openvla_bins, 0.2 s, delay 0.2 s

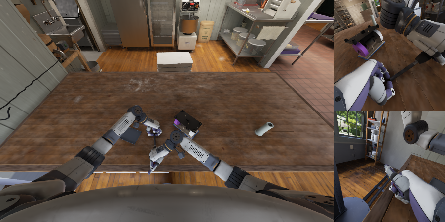R -64 320 626, -16 91 39, -94 -2 -34, 0, tips 67 94 80, 22 39 73, 5 32 59, -11 30 56, -28 38 69. L -81 170 759, 3 85 52, -100 7 -5, 1, tips 18 -35 105, 18 -59 106, 6 -43 68, -10 -41 60, -22 -40 55. Base. Head 0 52. Camera 698, 0 -61 -79

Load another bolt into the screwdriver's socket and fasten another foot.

129 133 117 128 128 128 0 128 128 128 128 128 128 128 128 128 128 128 128 128 128 128 128 123 126 128 128 128 11 128 128 128 128 128 128 128 128 128 128 128 128 128 128 128 128 128 128 128 128
